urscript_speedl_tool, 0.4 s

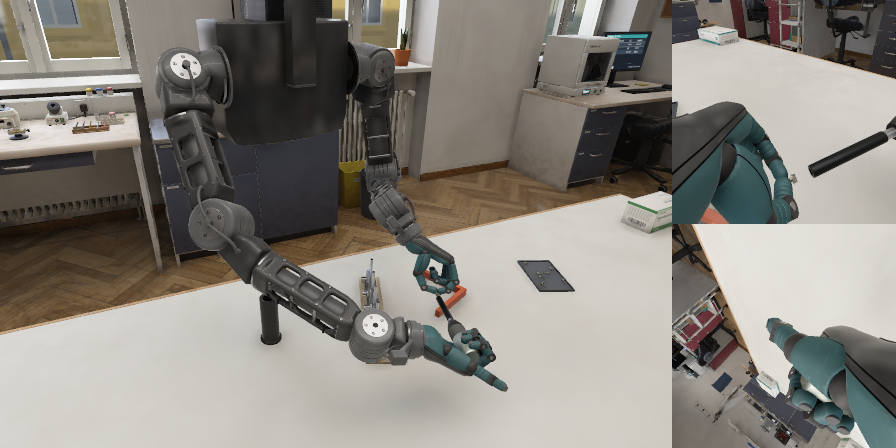R 289 505 559, 86 -50 8, 51 86 -10, 0, tips 65 95 80, 21 34 68, 4 31 61, -11 33 67. L 231 577 766, 0 85 -53, -100 4 7, 0, tips 18 -40 106, 19 -54 108, 6 -44 68, -10 -42 61. Base. Camera 685, 1 46 89, 100 -1 0

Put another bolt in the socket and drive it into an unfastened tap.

speedl(in_tool([0.000, 0.000, 0.000, 0.00, 0.00, 0.00]), a=5) # right
rq_move(255) # right
set_thumb([0.000, 0.000, 0.000]) # right
set_index([0.000, 0.000, 0.000]) # right
set_middle([0.000, 0.000, 0.000]) # right
set_ring([0.000, 0.000, 0.000]) # right
speedl(in_tool([0.020, 0.007, -0.001, 0.15, 0.08, 0.07]), a=5) # left
rq_move(255) # left
set_thumb([0.000, 0.000, 0.000]) # left
set_index([0.000, 0.000, 0.000]) # left
set_middle([0.000, 0.000, 0.000]) # left
set_ring([0.000, 0.000, 0.000]) # left
set_base([0.000, 0.000, 0.000])
